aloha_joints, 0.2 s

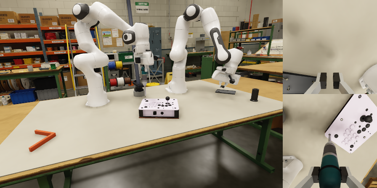R joints 22 -26 31 152 17 52 -60, 296 -46 1028, 0 1 -100, 98 17 1, 34. L joints -42 7 2 153 11 38 -68, 341 577 846, -14 -27 -95, -29 -91 30, 11. Camera 1278 -384 1172, -91 29 -29, 32 95 -5
[-0.728, 0.113, 0.038, 2.666, 0.198, 0.658, -1.179, 0.14, 0.386, -0.452, 0.543, 2.648, 0.293, 0.903, -1.044, 0.42]

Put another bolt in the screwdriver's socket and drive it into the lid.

[-0.775, 0.140, -0.019, 2.686, 0.096, 0.511, -1.338, 0.14, 0.386, -0.453, 0.543, 2.647, 0.292, 0.907, -1.043, 0.00]
